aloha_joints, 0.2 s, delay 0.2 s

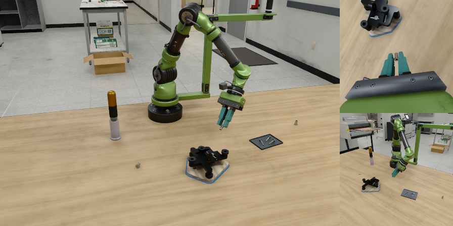R joints -25 24 29 121 -71 73 -60, 297 172 849, 33 -45 -83, -81 -59 0, 15. Camera 1237 -277 1404, -87 21 -45, 24 97 0
[-0.432, 0.413, 0.513, 2.104, -1.246, 1.282, -1.039, 0.16]

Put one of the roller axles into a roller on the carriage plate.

[-0.014, 0.334, 0.541, 2.025, -0.769, 1.070, -1.402, 0.00]
